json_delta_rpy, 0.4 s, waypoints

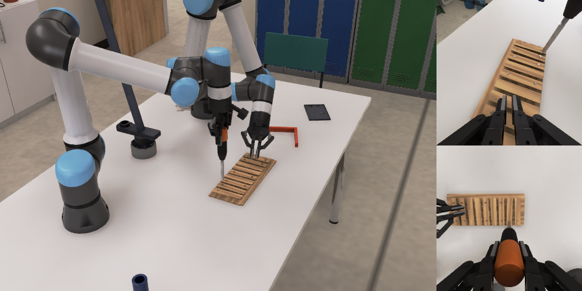R 390 -80 217, 3 0 -100, -2 -100 0, 32. L 439 93 68, 14 -66 -74, -95 -31 10, 8. Camera 1014 -1300 1013, -40 76 -52, 89 45 -2

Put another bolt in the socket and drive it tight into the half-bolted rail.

{"right": {"position": {"x": -0.1, "y": -0.1, "z": 0.7}, "rotation": {"roll": -0.1, "pitch": -0.1, "yaw": 0.0}, "grip": 0.17}, "left": {"position": {"x": 10.9, "y": 122.9, "z": 2.8}, "rotation": {"roll": 8.2, "pitch": 6.7, "yaw": 22.9}, "grip": 0.11}}
